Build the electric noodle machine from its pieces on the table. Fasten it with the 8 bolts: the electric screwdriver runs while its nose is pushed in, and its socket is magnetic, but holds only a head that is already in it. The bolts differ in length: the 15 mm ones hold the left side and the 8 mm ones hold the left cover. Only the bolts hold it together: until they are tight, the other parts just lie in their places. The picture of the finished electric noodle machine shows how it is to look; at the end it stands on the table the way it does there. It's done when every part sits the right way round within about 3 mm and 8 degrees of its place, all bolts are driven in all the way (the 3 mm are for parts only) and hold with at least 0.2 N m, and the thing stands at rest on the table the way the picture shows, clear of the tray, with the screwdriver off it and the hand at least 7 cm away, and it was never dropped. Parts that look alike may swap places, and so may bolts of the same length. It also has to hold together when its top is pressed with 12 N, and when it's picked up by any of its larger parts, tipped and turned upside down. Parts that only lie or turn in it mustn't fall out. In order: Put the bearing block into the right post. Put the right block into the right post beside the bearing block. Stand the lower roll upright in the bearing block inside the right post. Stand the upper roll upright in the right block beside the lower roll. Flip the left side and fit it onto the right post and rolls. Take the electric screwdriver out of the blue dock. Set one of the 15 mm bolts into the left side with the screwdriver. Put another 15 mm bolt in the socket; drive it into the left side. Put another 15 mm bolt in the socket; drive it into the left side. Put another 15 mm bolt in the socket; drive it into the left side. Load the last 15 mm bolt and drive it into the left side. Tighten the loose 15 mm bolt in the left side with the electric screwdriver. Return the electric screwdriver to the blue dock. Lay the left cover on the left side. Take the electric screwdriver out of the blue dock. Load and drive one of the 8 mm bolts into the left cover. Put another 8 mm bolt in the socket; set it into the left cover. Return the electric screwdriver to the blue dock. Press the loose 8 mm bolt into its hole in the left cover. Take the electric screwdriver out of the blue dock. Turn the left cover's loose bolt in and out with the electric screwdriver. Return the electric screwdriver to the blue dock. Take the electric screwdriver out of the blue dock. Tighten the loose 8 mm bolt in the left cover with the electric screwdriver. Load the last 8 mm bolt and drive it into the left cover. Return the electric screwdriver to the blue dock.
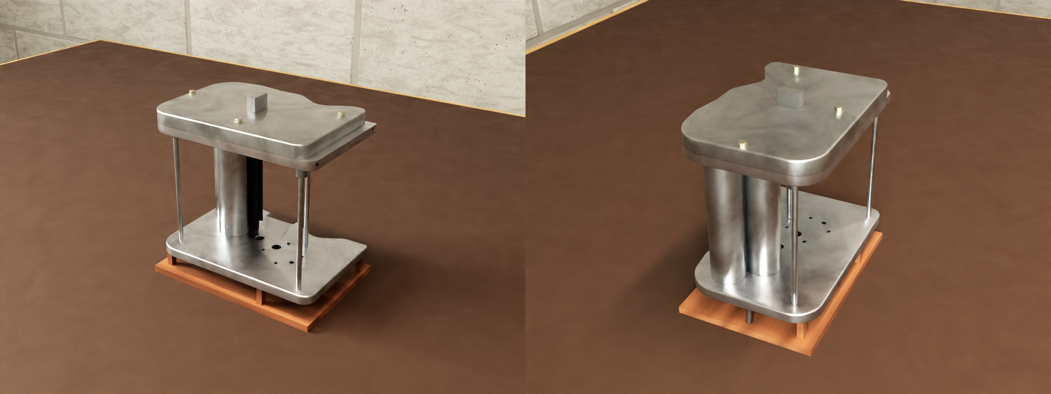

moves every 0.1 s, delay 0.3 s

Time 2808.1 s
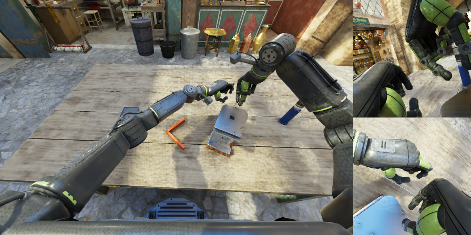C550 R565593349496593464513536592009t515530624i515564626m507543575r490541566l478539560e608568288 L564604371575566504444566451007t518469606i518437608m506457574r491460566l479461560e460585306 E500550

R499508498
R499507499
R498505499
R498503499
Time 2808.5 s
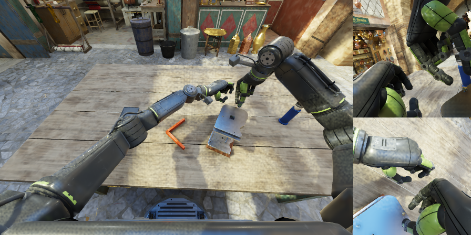C550 R565595349496593464513536592009t515530624i515564626m507543575r490541566l478539560e609569288 L564604371575566504444566451007t518469606i518437608m506457574r491460566l479461560e460585306 E500550

R498502499
R499503499
R499502499
R499501499
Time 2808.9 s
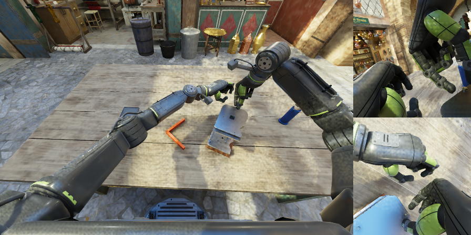C550 R565598349496593464513536592009t515530624i515564626m507543575r490541566l478539560e609570287 L564604371575566504444566451007t518469606i518437608m506457574r491460566l479461560e460585306 E500550

R499500499
hold
hold
hold
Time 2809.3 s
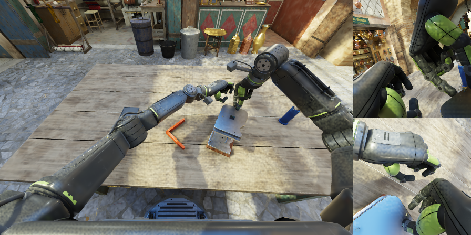C550 R565599349496593464513536592009t515530624i515564626m507543575r490541566l478539560e609571287 L564604371575566504444566451007t518469606i518437608m506457574r491460566l479461560e460585306 E500550

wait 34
R499499499
R499500499
hold
hold
hold
hold
hold
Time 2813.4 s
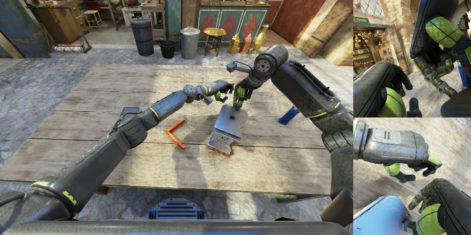C550 R565600349496593464513536592009t515530624i515564626m507543575r490541566l478539560e609571287 L564604371575566504444566451007t518469606i518437608m506457574r491460566l479461560e460585306 E500550

hold
hold
hold
hold
hold
hold
R499499499
R499500499
R498501499
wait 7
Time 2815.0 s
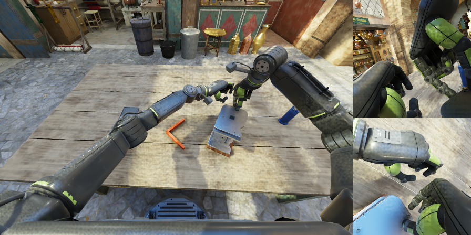C550 R565600350496593464513536592009t515529624i515564626m507543575r490541566l478539560e609571287 L564604371575566504444566451007t518469606i518437608m506457574r491460566l479461560e460585306 E500550

Rt501500501
hold
hold
R499499498
R499498498
R500497499
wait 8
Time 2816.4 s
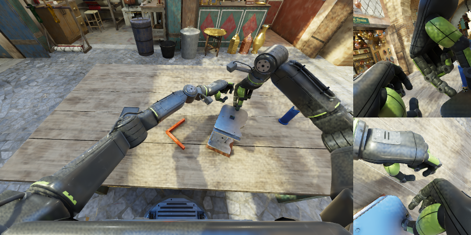C550 R565600350496593464513536592009t515529625i515564626m507543575r490541566l478539560e609571287 L564604371575566504444566451007t518469606i518437608m506457574r491460566l479461560e460585306 E500550

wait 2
Rt500506500i501494500
hold
R499499498t500504499i500497499
Rt500503499i500498500
Rt500503499
Rt500504499i500498500
Rt500510497i501493497m500500498r500500498l500500498
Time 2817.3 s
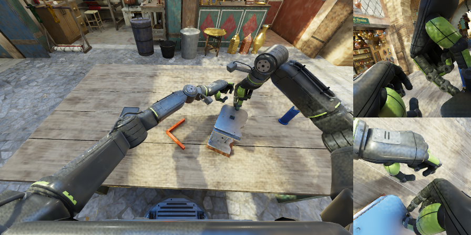C550 R565600349496593464513536592003t515533625i516559625m507543575r490541566l478539560e609571287 L564604371575566504444566451007t518469606i518437608m506457574r491460566l479461560e460585306 E500550

Rt501512496i502490496m500500497r500500497l501500497
Rt501510497i501493497m500500497
Rt501511497i501492498m500500497r500500497l501501497
Rt501513496i501490497m500500497r500500497
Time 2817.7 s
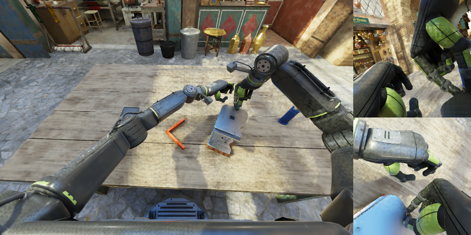C550 R565600349496593464513536592001t515535624i516558625m507543574r490541565l478539559e609571287 L564604371575566504444566451007t518469606i518437608m506457574r491460566l479461560e460585306 E500550

Rt502514495m500500497l500500498
R499500499500500501500t502512497i502492497m500500497r499500497l500500498
Rt501499501i500502501m500500502r500500502l500500502
R498501499500500500500i499504502l500499503
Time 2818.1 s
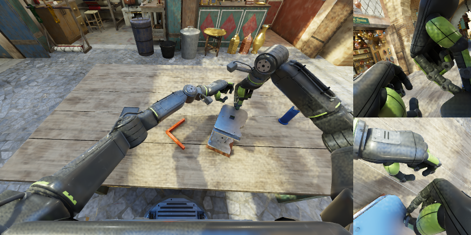C550 R565599349496593464513536593000t514536624i516556625m507543569r491541561l479540555e609571287 L564604371575566504444566451007t518469606i518437608m506457574r491460566l479461560e460585306 E500550

R499499499i499505502r500500503
Ri499503501m499500502r500500502l500500502
R499498499t501501499i500500499m499500502r500500502l500500502
Rt501502499m500500502r500500502
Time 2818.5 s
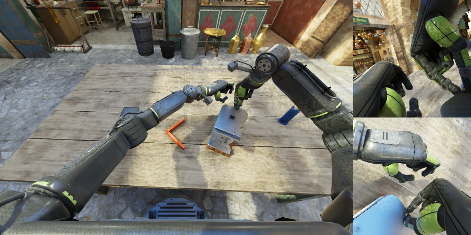C550 R565599350495593465513536593001t514534625i516558626m507543571r491540563l479539557e609571287 L564604371575566504444566451007t518469606i518437608m506457574r491460566l479461560e460585306 E500550

Ri500499499m500500502r500500502l500500502
hold
hold
Rt501502499
hold
hold
Rt501503500
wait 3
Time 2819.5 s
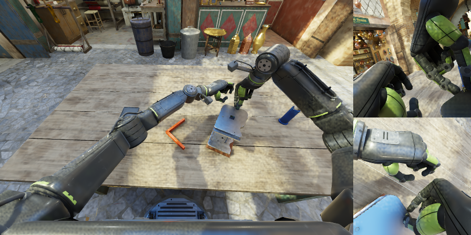C550 R565599349495593464513536593001t515535624i516558625m506543574r490540566l478539560e609571287 L564604371575566504444566451007t518469606i518437608m506457574r491460566l479461560e460585306 E500550

hold
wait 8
Rt501503499
hold
hold
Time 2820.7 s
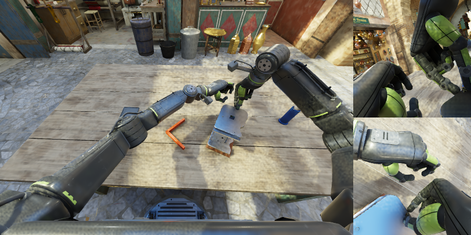C550 R565599349495593464513536592000t515535625i516558625m506543574r490540566l478539560e609571287 L564604371575566504444566451007t518469606i518437608m506457574r491460566l479461560e460585306 E500550

hold
hold
hold
hold
Rt500503499
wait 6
Rt501503500
Rt501502500
R498500499t501507498i501494498m500500499r500500499l500500499
R498501499m500500497r500500497l501500497
Rt501508498i501494499
Ri501496499m500500497r500500497
Rm500500498l500501498
Rm500500498r499501499
Ri500496499r499501499
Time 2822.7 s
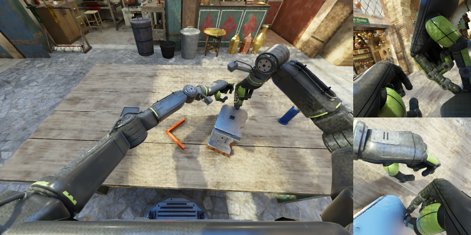C550 R565599349495593465513536593000t514536624i516556625m506543572r491540564l479539558e609571287 L564604371575566504444566451007t518469606i518437608m506457574r491460566l479461560e460585306 E500550

R498501498m500500499
Rm500500499r500500499
Rt501501500i500502501m500500502r500500502l500499502
Rr500501503l500500502
Rr500501503l500500502
Rm500500502r500500502l500500502
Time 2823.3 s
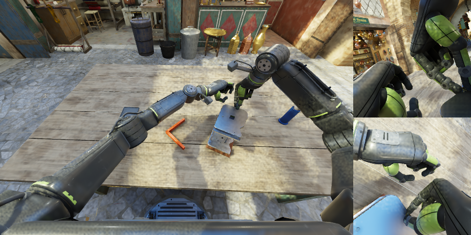C550 R565599350495593465513535593000t514537624i516555625m506544569r490541561l479540556e609571287 L564604371575566504444566451007t518469606i518437608m506457574r491460566l479461560e460585306 E500550

Rt501503499m500500502
Rm500500502r500499501
Rt502504499i500499500m500500502r500499501
Rt502504499
Rt502505499
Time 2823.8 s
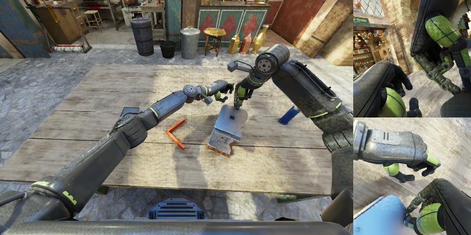C550 R565599349495593465513536593000t514535625i516557626m506543573r490541565l478540559e609571287 L564604371575566504444566451007t518469606i518437608m506457574r491460566l479461560e460585306 E500550

hold
Ri500497499
Rt502505499
hold
Rt502506499i500496499
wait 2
Rt503507498
Ri501495499
hold
Rt503507498
